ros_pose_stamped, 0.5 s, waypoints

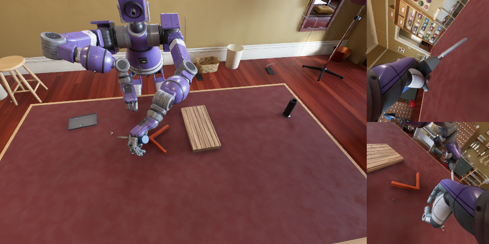R 474 -49 118, 0 0 -100, 99 17 0, 2, tips 18 35 107, 18 59 108, 7 44 74, -10 40 66. L 769 -10 157, 52 -4 -86, -38 89 -27, 0, tips 19 -67 115, 22 -75 125, 5 -43 121, -13 -61 121. Base. Camera 1219 82 789, -67 11 -73, 15 99 2
right_pose: {position: {x: 0.4736, y: -0.0490, z: 0.1184}, orientation: {x: -0.645, y: -0.764, z: 0.001, w: 0.000}}
right_gripper: {position: 0.0019}
right_thumb: {thumb_x: 0.0178, thumb_y: 0.0345, thumb_z: 0.1066}
right_index: {index_x: 0.0183, index_y: 0.0593, index_z: 0.1081}
right_middle: {middle_x: 0.0066, middle_y: 0.0436, middle_z: 0.0741}
right_ring: {ring_x: -0.0099, ring_y: 0.0404, ring_z: 0.0657}
left_pose: {position: {x: 0.7691, y: -0.0105, z: 0.1569}, orientation: {x: -0.223, y: 0.937, z: -0.082, w: 0.256}}
left_gripper: {position: 0.0000}
left_thumb: {thumb_x: 0.0191, thumb_y: -0.0672, thumb_z: 0.1146}
left_index: {index_x: 0.0218, index_y: -0.0745, index_z: 0.1248}
left_middle: {middle_x: 0.0050, middle_y: -0.0426, middle_z: 0.1210}
left_ring: {ring_x: -0.0126, ring_y: -0.0612, ring_z: 0.1213}
base: {forward: 0.0000, left: 0.0000, turn_left: 0.000}

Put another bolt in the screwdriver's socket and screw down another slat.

right_pose: {position: {x: 0.4735, y: -0.0462, z: 0.1185}, orientation: {x: -0.645, y: -0.764, z: 0.002, w: -0.001}}
right_gripper: {position: 0.0014}
right_thumb: {thumb_x: 0.0179, thumb_y: 0.0351, thumb_z: 0.1061}
right_index: {index_x: 0.0184, index_y: 0.0589, index_z: 0.1078}
right_middle: {middle_x: 0.0066, middle_y: 0.0437, middle_z: 0.0743}
right_ring: {ring_x: -0.0099, ring_y: 0.0403, ring_z: 0.0653}
left_pose: {position: {x: 0.7688, y: -0.0076, z: 0.1578}, orientation: {x: -0.224, y: 0.937, z: -0.084, w: 0.254}}
left_thumb: {thumb_x: 0.0228, thumb_y: -0.0942, thumb_z: 0.0926}
left_index: {index_x: 0.0216, index_y: -0.0647, index_z: 0.1240}
left_middle: {middle_x: 0.0050, middle_y: -0.0367, middle_z: 0.1182}
base: {forward: 0.0010, left: 0.0575, turn_left: 0.002}
